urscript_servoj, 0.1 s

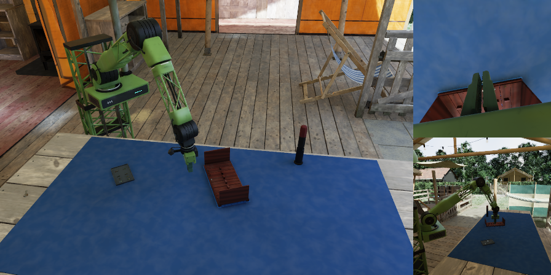R joints 4 56 94 4 30 -70, 925 -47 84, 1 3 -100, -89 45 1, 6. Torso joints 727. Base. Camera 1899 -780 1097, -63 54 -56, 67 74 -3
servoj([0.0648, 0.9699, 1.6473, 0.0661, 0.5226, -1.2224])
rq_move(240)
set_torso([0.727])
set_base([0.000, 0.000, 0.0000])

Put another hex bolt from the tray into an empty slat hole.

servoj([0.0645, 1.0137, 1.5641, 0.3234, 0.5222, -1.4252])
rq_move(255)
set_base([0.000, 0.000, -0.0001])
